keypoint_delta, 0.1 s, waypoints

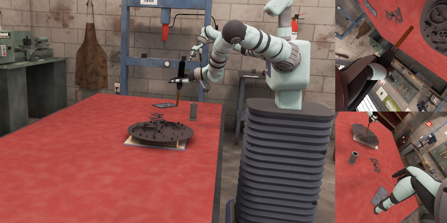R 185 184 2067, -1 100 1, -82 0 -57, 61, tips 13 -10 103, 13 89 104, 5 37 62. L 32 236 1518, -93 12 -34, 31 -20 -93, 0, tips 16 -57 97, 17 -63 105, 4 -34 102. Base. Camera 501, 1 25 97, 100 -5 0

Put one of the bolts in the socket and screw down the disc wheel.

R498503504500499499500499499t500500500i500500500m500500501 L498500501500502504500502504t503477481i500507499m501510494 B510487500
